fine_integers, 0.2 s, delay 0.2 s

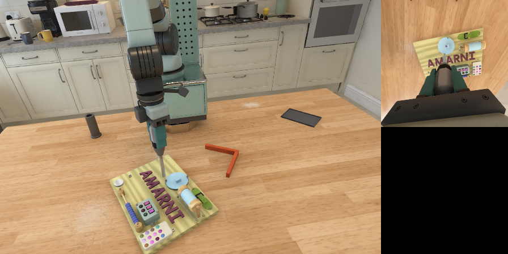R 395 -76 192, 1 -1 -100, 91 42 0, 34. Camera 945 -31 575, -84 8 -54, 13 99 -7
39549,-7562,19185,16896,26360,-75,3401

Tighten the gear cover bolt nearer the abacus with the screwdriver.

39484,-7198,18216,16894,26362,-77,50
